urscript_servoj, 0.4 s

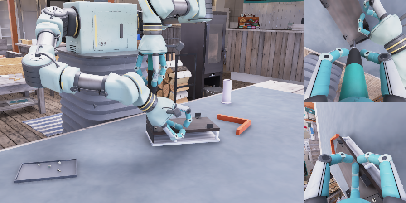R joints 66 30 -79 77 -87 50 -47, 599 -14 53, 16 76 -62, -39 -53 -75, 11, tips 0 -14 133, 11 7 132, -12 7 132. L joints 98 5 -91 86 -119 110 23, 482 -56 193, 2 0 -100, 92 -39 2, 32, tips 0 23 146, 23 -13 147, -20 -12 147. Torso joints 309. Base. Camera 1268 -629 389, -78 57 -26, 59 81 1
servoj([1.1491, 0.5161, -1.3789, 1.3360, -1.5123, 0.8799, -0.8274]) # right
rq_move(236) # right
set_thumb([0.000, -0.014, 0.133]) # right
set_index([0.011, 0.007, 0.132]) # right
set_middle([-0.012, 0.007, 0.132]) # right
servoj([1.7115, 0.0803, -1.5808, 1.5032, -2.0693, 1.9113, 0.4045]) # left
rq_move(197) # left
set_thumb([0.000, 0.023, 0.146]) # left
set_index([0.023, -0.013, 0.147]) # left
set_middle([-0.020, -0.012, 0.147]) # left
set_torso([0.309])
set_base([0.000, 0.000, 0.0000])

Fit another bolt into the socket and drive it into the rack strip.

servoj([1.1412, 0.5168, -1.3791, 1.3361, -1.5147, 0.8725, -0.8326]) # right
rq_move(230) # right
set_thumb([0.000, -0.013, 0.132]) # right
set_middle([-0.013, 0.015, 0.135]) # right
servoj([1.7312, 0.0846, -1.5739, 1.4943, -2.0460, 1.9292, 0.3840]) # left
rq_move(200) # left
set_thumb([0.000, 0.022, 0.146]) # left
set_index([0.021, -0.012, 0.147]) # left
set_middle([-0.019, -0.011, 0.147]) # left
set_base([0.000, 0.000, 0.0001])
